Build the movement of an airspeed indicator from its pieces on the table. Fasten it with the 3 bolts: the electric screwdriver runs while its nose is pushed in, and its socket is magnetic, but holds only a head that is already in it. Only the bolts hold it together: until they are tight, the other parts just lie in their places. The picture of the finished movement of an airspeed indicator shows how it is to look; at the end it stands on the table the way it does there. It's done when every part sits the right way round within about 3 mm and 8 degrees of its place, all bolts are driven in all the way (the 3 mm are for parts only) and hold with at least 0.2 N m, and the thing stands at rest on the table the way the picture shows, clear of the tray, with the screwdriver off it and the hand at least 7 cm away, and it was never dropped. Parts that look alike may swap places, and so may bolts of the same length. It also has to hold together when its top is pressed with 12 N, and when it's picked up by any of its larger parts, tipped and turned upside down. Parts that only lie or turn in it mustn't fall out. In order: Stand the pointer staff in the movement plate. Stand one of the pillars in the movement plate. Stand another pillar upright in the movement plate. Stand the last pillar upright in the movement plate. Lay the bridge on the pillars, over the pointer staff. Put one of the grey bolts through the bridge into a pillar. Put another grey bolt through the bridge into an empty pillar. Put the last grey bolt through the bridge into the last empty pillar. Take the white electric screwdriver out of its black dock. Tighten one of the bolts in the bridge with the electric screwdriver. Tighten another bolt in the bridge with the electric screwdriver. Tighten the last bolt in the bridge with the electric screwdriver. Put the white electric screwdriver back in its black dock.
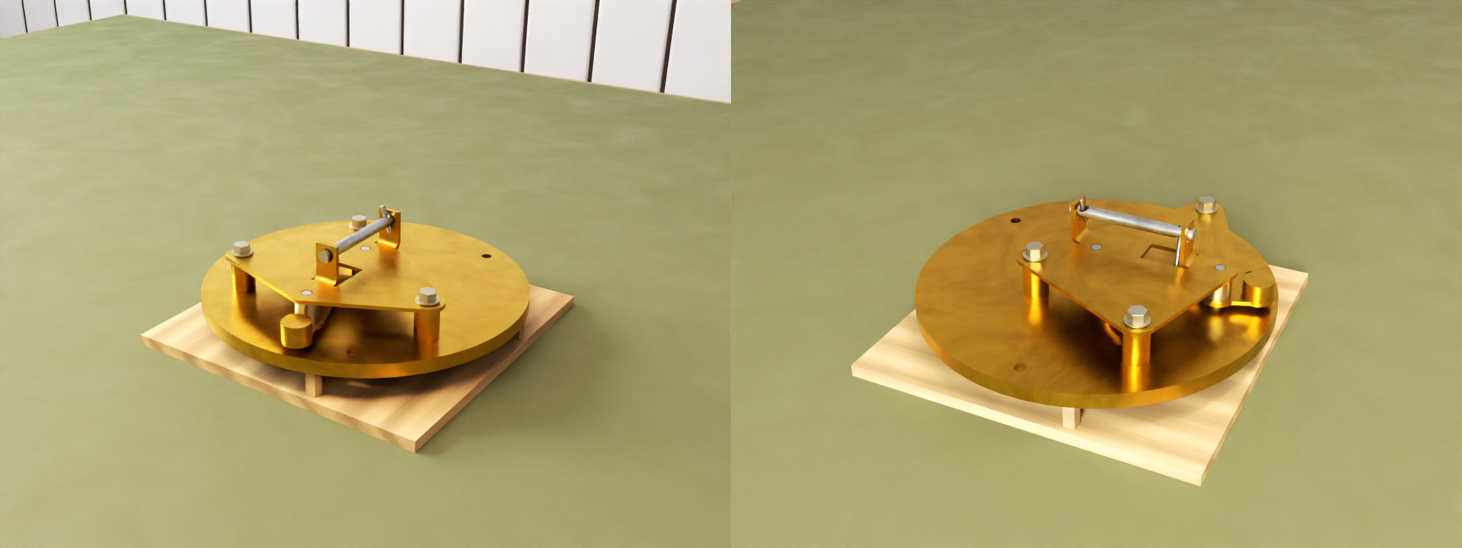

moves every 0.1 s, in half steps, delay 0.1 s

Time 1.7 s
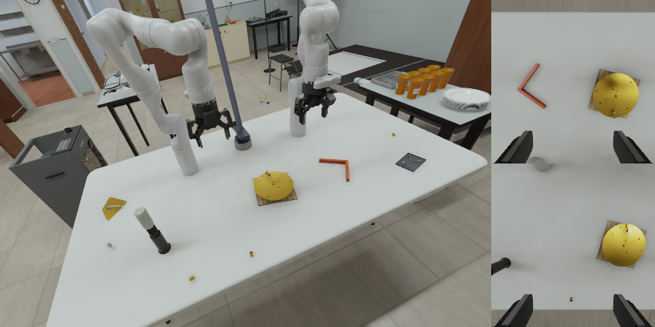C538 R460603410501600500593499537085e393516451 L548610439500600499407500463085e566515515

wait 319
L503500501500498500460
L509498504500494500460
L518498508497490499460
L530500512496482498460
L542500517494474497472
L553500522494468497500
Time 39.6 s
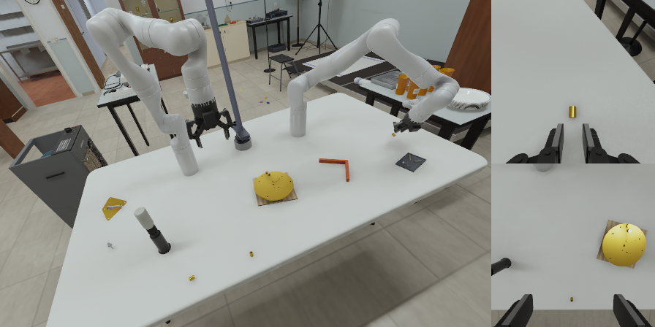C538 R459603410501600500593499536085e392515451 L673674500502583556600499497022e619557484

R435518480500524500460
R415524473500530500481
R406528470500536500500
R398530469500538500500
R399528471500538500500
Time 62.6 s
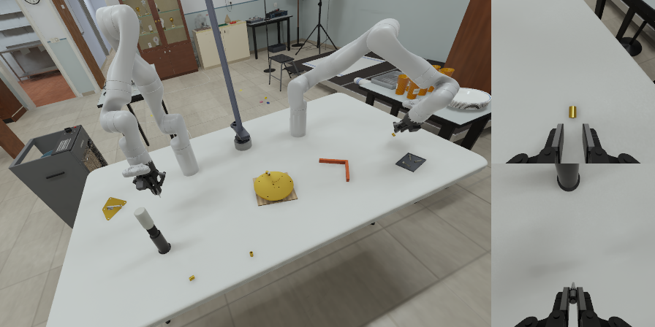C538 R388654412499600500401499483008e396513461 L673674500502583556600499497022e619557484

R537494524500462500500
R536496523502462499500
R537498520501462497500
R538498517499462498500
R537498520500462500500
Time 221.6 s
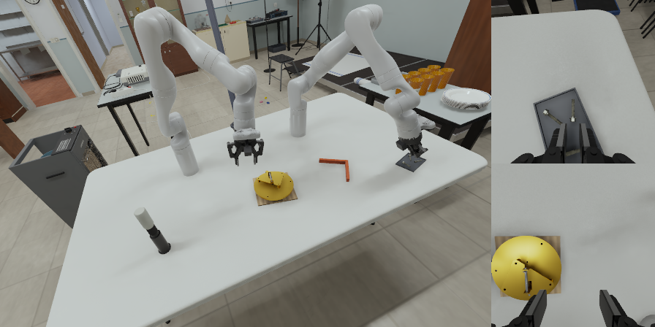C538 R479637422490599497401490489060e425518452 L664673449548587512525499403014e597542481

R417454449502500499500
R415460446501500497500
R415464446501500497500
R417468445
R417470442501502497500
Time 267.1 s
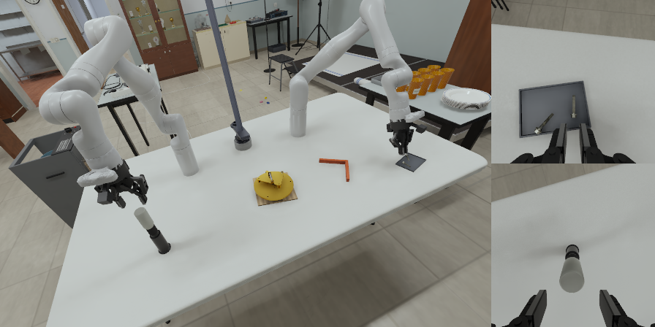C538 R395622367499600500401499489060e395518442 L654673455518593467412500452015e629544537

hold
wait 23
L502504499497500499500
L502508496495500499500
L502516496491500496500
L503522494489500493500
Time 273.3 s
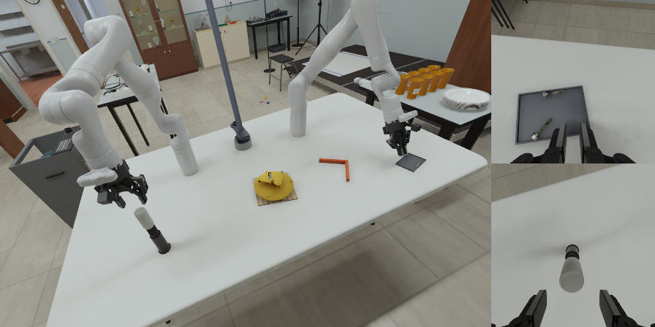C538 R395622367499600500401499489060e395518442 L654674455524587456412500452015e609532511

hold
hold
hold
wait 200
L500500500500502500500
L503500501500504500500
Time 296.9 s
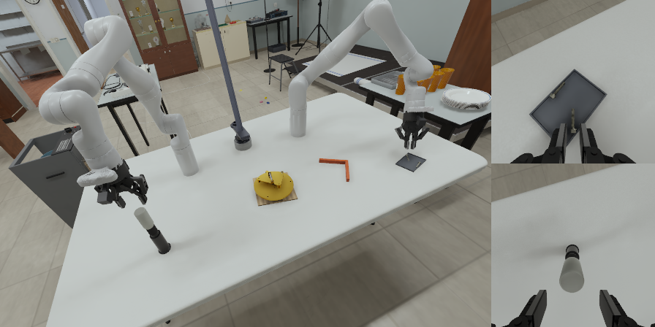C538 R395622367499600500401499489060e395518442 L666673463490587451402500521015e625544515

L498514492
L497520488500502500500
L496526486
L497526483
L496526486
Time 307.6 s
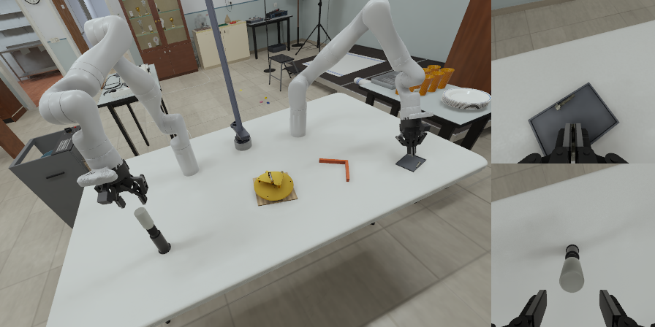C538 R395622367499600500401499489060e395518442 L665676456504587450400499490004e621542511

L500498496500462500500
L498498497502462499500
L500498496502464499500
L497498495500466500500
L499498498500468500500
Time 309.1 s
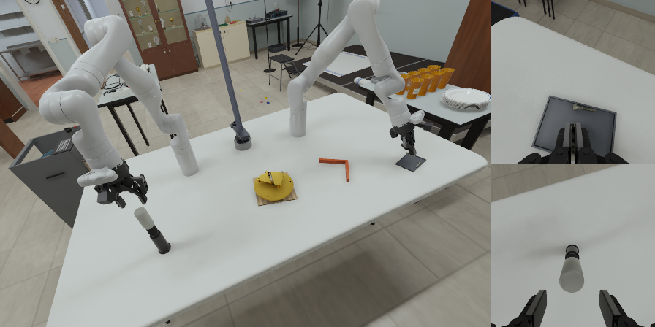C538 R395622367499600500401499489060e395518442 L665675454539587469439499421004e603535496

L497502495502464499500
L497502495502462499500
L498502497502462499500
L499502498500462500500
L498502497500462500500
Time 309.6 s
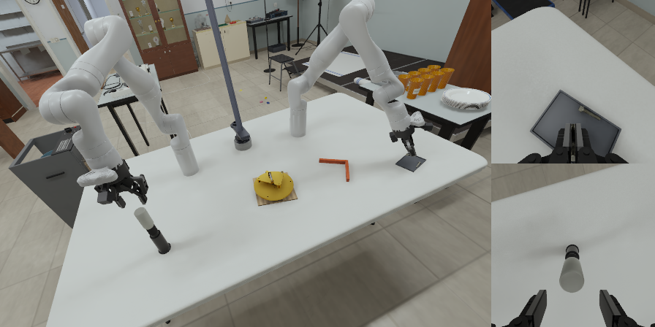C538 R395622367499600500401499489060e395518442 L664675454547587484468499405004e592537484

L499504498502462499500
L500504496502462499500
L499504498502462499500
L497504499500462500500
L498502497500462500500e485520470
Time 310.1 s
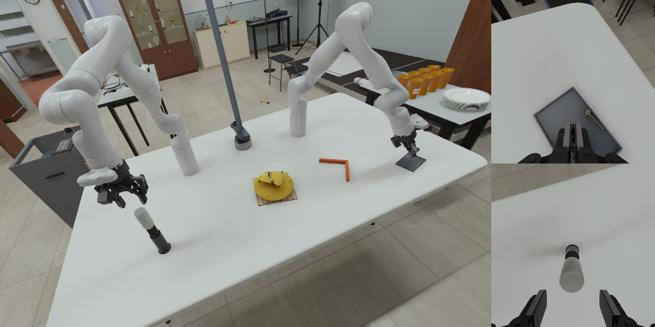C538 R395622367499600500401499489060e395518442 L664676453549587501503500400004e587541476

L501502497500462500500
L498504497500464500500
L498504497502464499500
L498508497502470499500
L498512497500476500500
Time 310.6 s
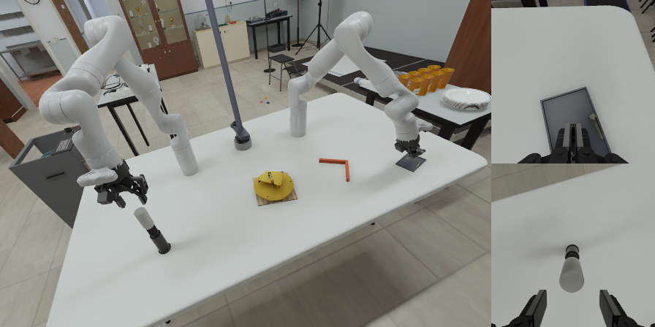C538 R395622367499600500401499489060e395518442 L664677452547587517535499406004e585546469

L500518500500484500500
L499518498500492500500
L499514498
L501508497
hold
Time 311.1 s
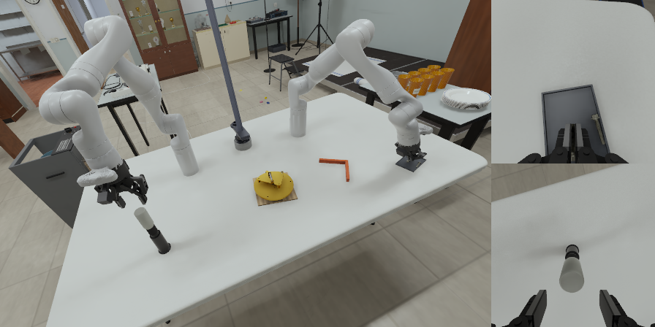C538 R395622367499600500401499489060e395518442 L663681452545587522544499410004e586551465

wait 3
L500500500
hold
L500504500
L498506501
L499508503
L499506503
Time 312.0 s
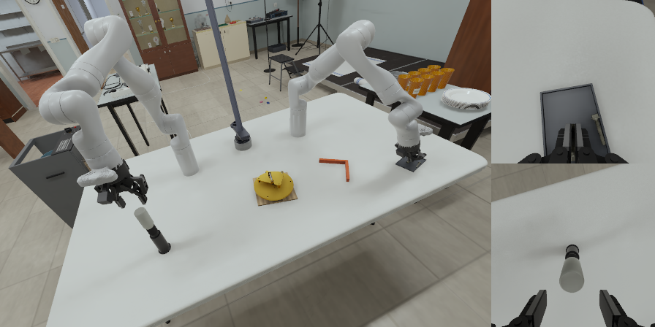C538 R395622367499600500401499489060e395518442 L663682452545587521544499410004e586552464

L500506500
L500504500
L500502500
hold
hold
hold
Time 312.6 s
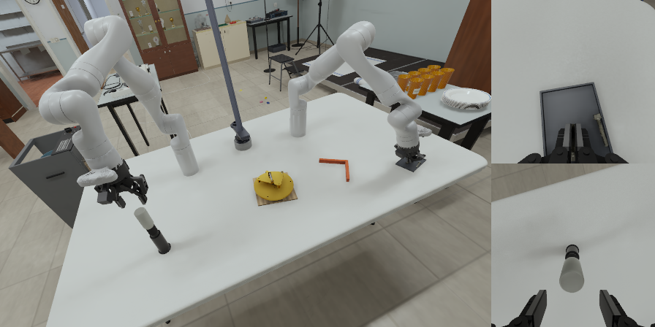C538 R395622367499600500401499489060e395518442 L663683452545587521544499410004e586553464

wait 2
Le519496512
L500502500500498500514
L500502500500498500509
hold
L500500500
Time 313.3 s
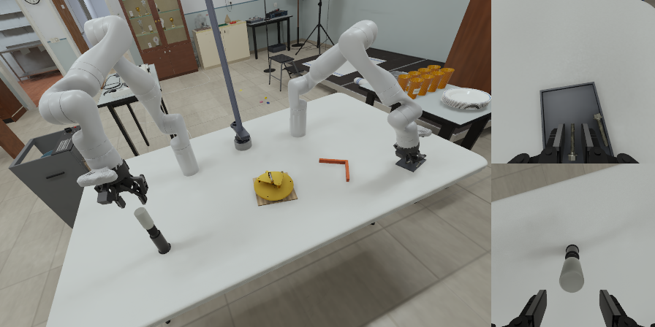C538 R395622367499600500401499489060e395518442 L663683452545587522545499411020e589552465

hold
L500498500
L497494499
L494488497
L489482493
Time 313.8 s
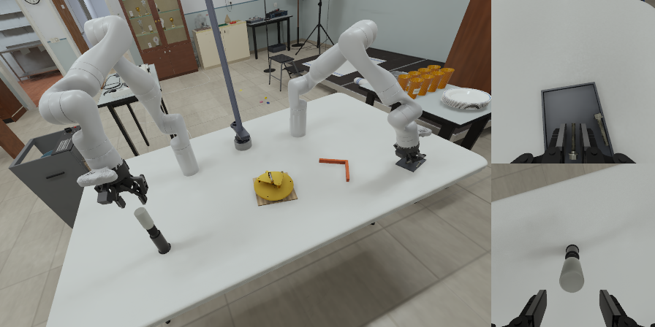C538 R395622367499600500401499489060e395518442 L663682452545587522545499411015e589552466

L480476489
L473472486500502500500
L469468486
L471470489
L475478489
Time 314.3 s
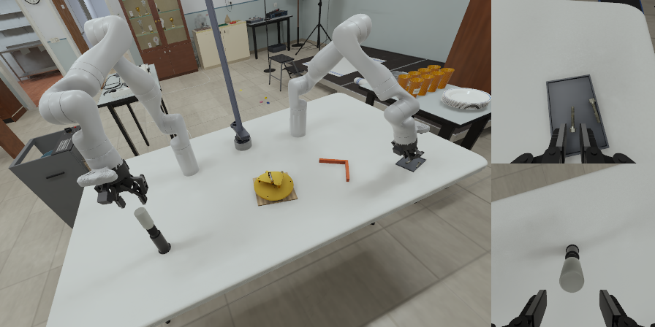C538 R395622367499600500401499489060e395518442 L657675449545587521544499410015e584547468

L486486492
L494494497
hold
hold
hold
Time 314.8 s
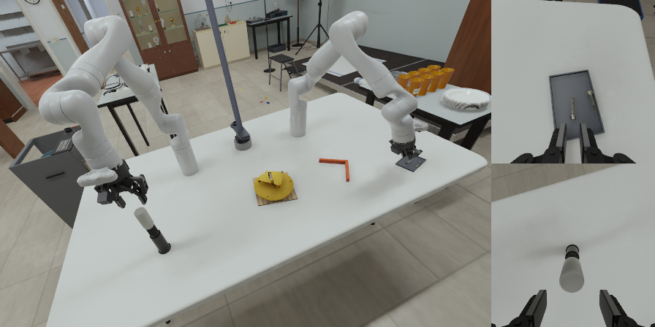C538 R395622367499600500401499489060e395518442 L654673447545587521544499410015e581545469

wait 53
L501502502
L504506502499500503500
L507512505497500506500
L513518506494498513500
L516524507492498514500
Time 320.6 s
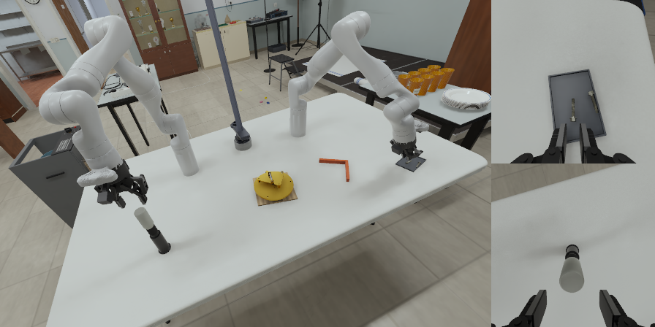C538 R395622367499600500401499489060e395518442 L655674448542588520544499410015e583545469

L518528508494498513500
L513530506494500510500
L513526506497500506500
L507522505498500504500
L506516503
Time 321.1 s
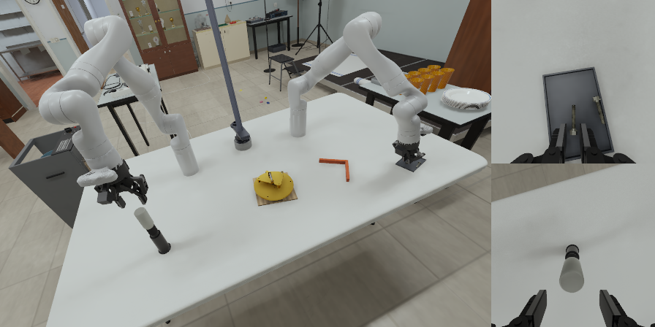C538 R395622367499600500401499489060e395518442 L659681450534593517545500411015e594547473

L506510503
L501508502
L500504500500500500485
hold
hold
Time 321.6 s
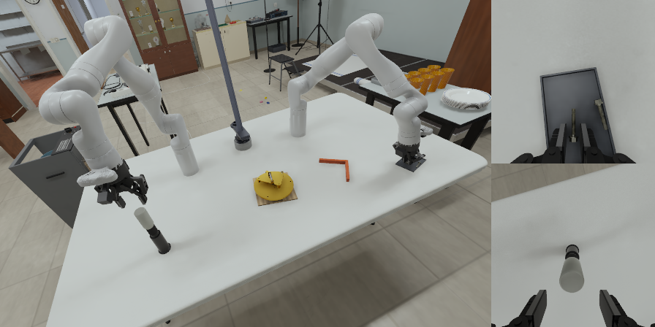C538 R395622367499600500401499489060e395518442 L660683451533593516546499411011e596549473

hold
hold
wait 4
Le522500515
hold
hold
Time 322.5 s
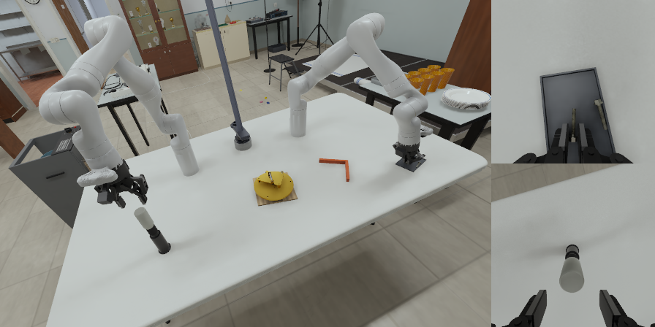C538 R395622367499600500401499489060e395518442 L660683450534593516546499411010e597549474

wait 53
L500500500
L501496502
L499486503
L498470501
L490460499499502503500
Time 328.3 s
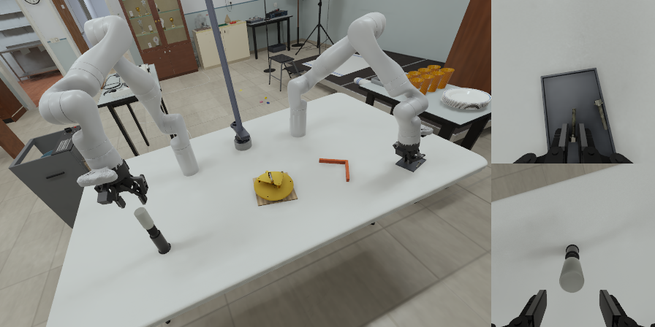C538 R395622367499600500401499489060e395518442 L660682451534593516545499411010e599548475

L475454496497502506500
L457452493495504512500
L435450487492508518500
L420452487491510524500
L410458488490512527500
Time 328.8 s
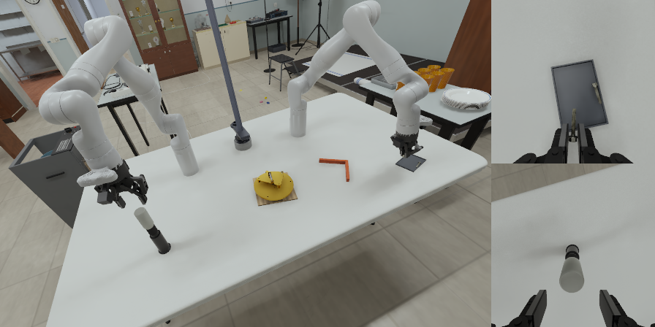C538 R395622367499600500401499489060e395518442 L651670449527596512542499409010e596539485

L402462488489512529500
L396464485489512529500
L393466484490512531500
L392470482490514531500
L396476485491514533500
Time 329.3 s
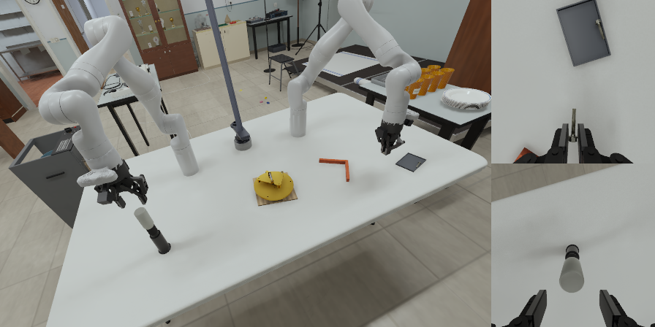C538 R395622367499600500401499489060e395518442 L625660445504600501532499405010e595530499

L392476482491512533500
L391478480494512534500
L389480481494514534500
L390484483494514534500
L390490486494512534500
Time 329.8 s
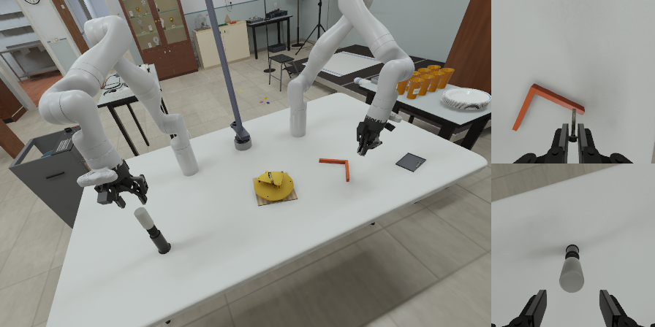C538 R395622367499600500401499489060e395518442 L598654440477597495521500402010e598529504

L390496486495512535500e524520486
L391500485497514534500
L390502483497514534500
L390502486499514533500
L391504485499512533500
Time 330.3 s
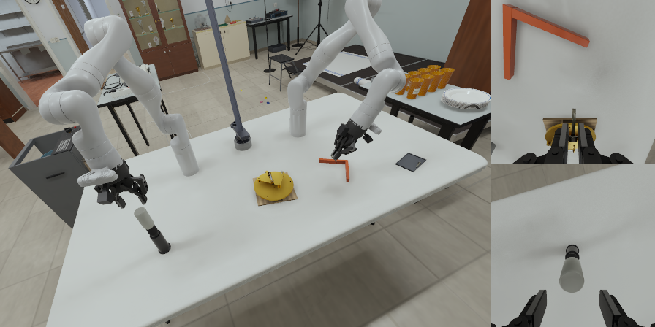C538 R395622367499600500401499489060e395518442 L569653436450586496508500400010e604534500

L392506482499512533500
L394510481499512533500
L391514485500514532500
L391518485503512533500
L395520483503512533500
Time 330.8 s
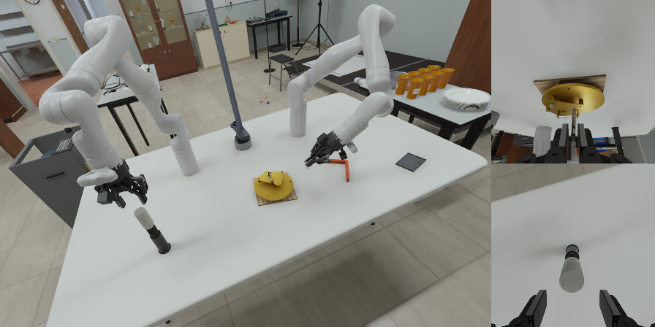C538 R395622367499600500401499489060e395518442 L541655431427568502497500400010e613548487

L405526484501510530500
L417532489503510524500
L435536492502508520500
L458536495500504512500
L478530499501500506500
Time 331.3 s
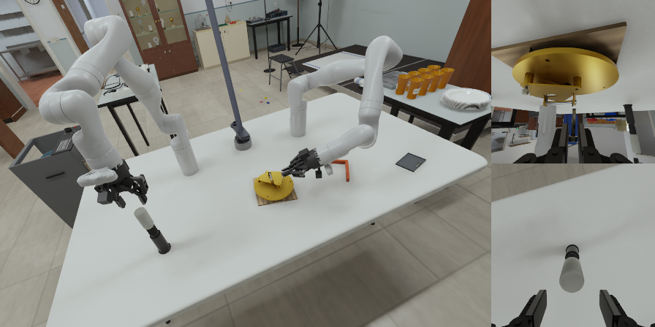C538 R395622367499600500401499489060e395518442 L518662427414549512486500401010e616571470

L492520498501500502500
L499512498500500500500
hold
hold
hold
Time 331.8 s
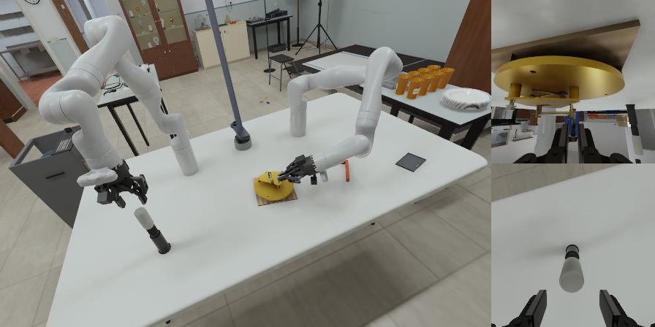C538 R395622367499600500401499489060e395518442 L515666427412547513486500401010e617577467

hold
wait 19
L501504502
L501506502
L501508502
L502506499
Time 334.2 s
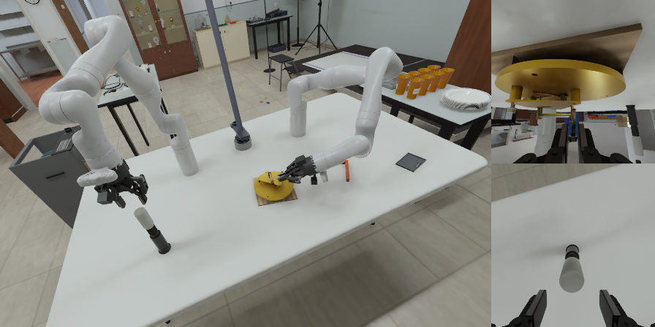C538 R395622367499600500401499489060e395518442 L515667427412547513486500401010e617578467

hold
L500504500
hold
L498504501
L500502500
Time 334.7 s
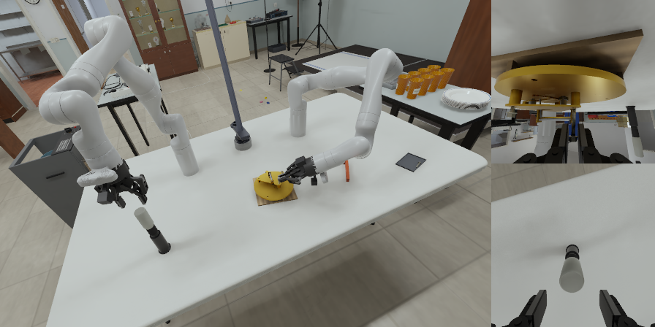C538 R395622367499600500401499489060e395518442 L515668427412547513486500401010e617579466

L500502500
hold
L500502500
L500502500
L500504500
hold
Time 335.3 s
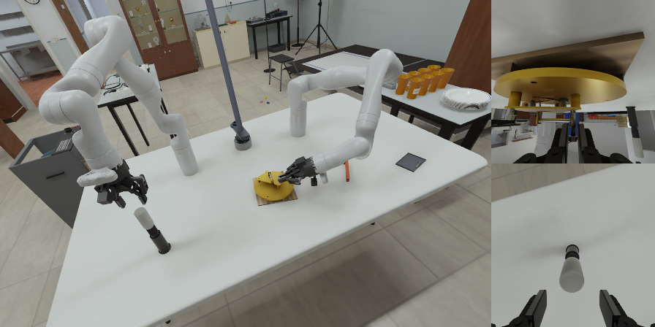C538 R395622367499600500401499489060e395518442 L515669427412547513486500401010e617579466

L499504498
hold
L500506500
L500506500
L500508500
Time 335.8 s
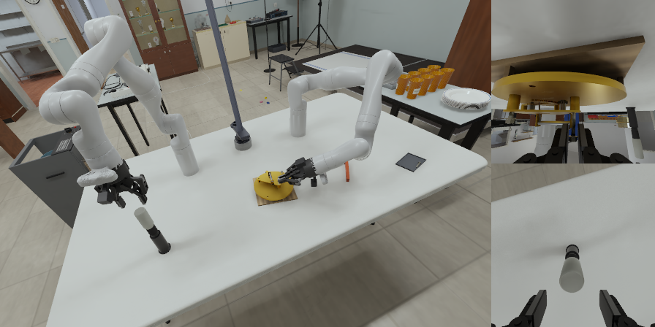C538 R395622367499600500401499489060e395518442 L515670427412547513486500401010e617580466

L500508500
L498506501
L498506501
hold
L500502500
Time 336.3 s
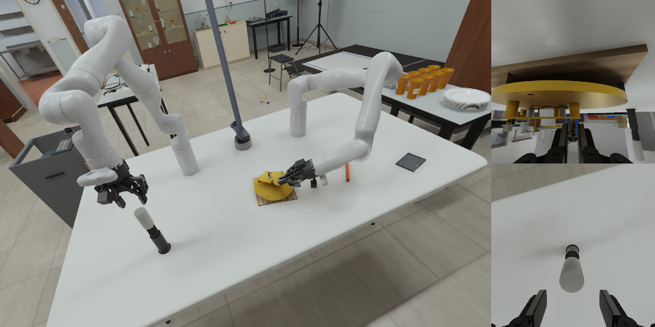C538 R395622367499600500401499489060e395518442 L515672427412547512486500401010e617581465

L500502500
hold
hold
hold
hold
Le545550518
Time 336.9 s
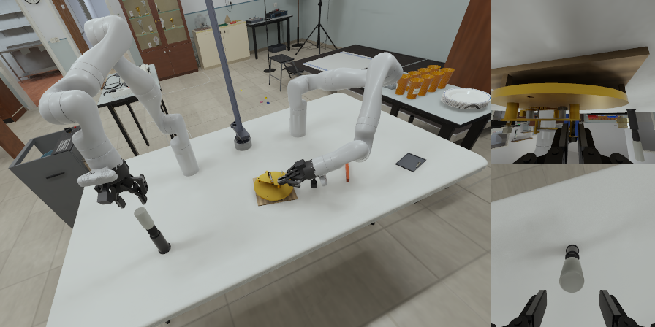C538 R395622367499600500401499489060e395518442 L515672427412547513486500401010e617582465

hold
L500500500500500500514
L499498498500500500506
hold
hold
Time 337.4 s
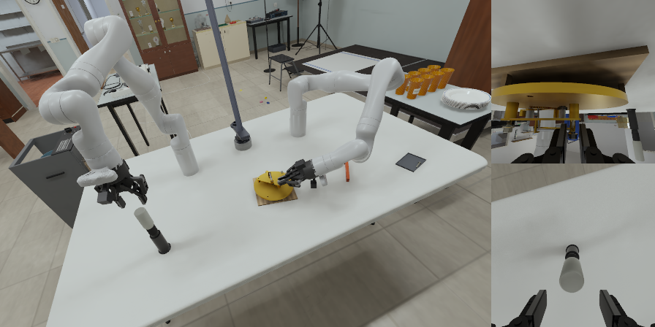C538 R395622367499600500401499489060e395518442 L515672427412547513486500401017e623588467

hold
L503496501
L504492500
L509486499
L512482500
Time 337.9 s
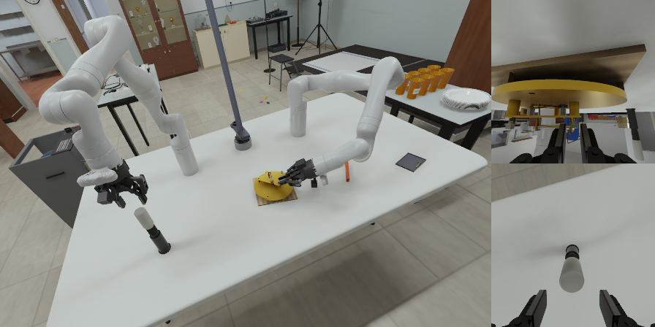C538 R395622367499600500401499489060e395518442 L515671427412547513486500401017e623587468

L515476498
L515476498
L512480497
L508488498
L503494498
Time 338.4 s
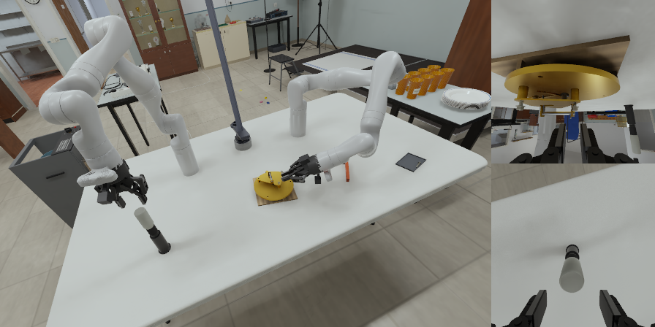C538 R395622367499600500401499489060e395518442 L519666427412547512486500401017e624583470

L502498499
hold
hold
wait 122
L502500499499500498503
L504498500498496497500
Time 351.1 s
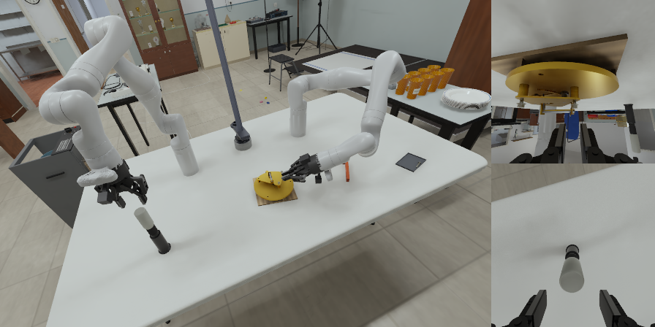C538 R395622367499600500401499489060e395518442 L519665427412547513486500401017e624583471

L512494500499490494500
L520490502500484488494
L529486502499480482500
L533484501500474479500
L540486502500470477500
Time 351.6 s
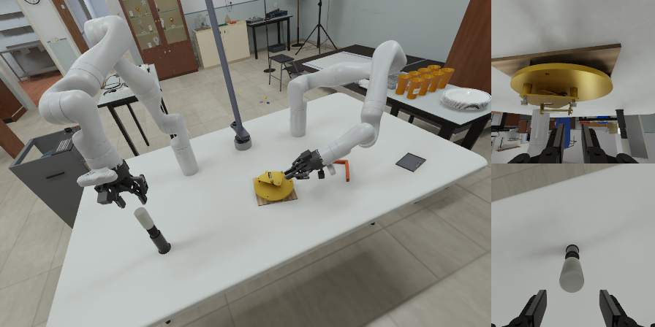C538 R395622367499600500401499489060e395518442 L523663427416554504496500400014e625573477

L541486503500470477500
L544486504501468478500
L547488505502468480500
L547488505505468481500
L546488503505468481500
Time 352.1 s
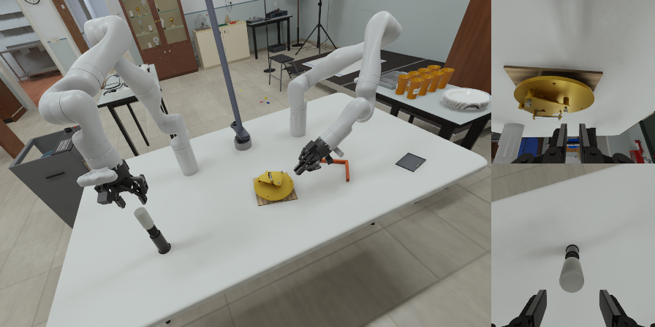C538 R395622367499600500401499489060e395518442 L534660428430569483524500403014e620552491

L544490504506466483500
L542490505507466484500
L542490505507466484500
L547490505507466484500
L548492507508466486500
